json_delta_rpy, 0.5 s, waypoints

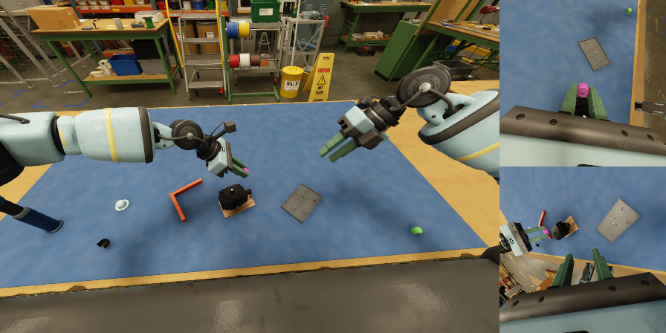R 470 -242 1024, 0 54 -84, 0 -84 -54, 35. L 505 -9 932, 0 -66 -75, -99 -8 6, 20. Base. Head -4 50. Camera 171 -5 1349, 64 -5 -77, -7 -100 0

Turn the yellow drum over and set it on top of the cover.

{"right": {"position": {"x": -36.9, "y": -61.0, "z": 20.5}, "rotation": {"roll": -30.1, "pitch": 0.4, "yaw": 0.2}}, "left": {"position": {"x": -23.7, "y": 36.2, "z": -26.9}, "rotation": {"roll": 35.2, "pitch": 1.0, "yaw": 3.9}, "grip": 0.00}, "base": {"forward": 0.1, "left": 0.3, "turn_left": 0.0}}
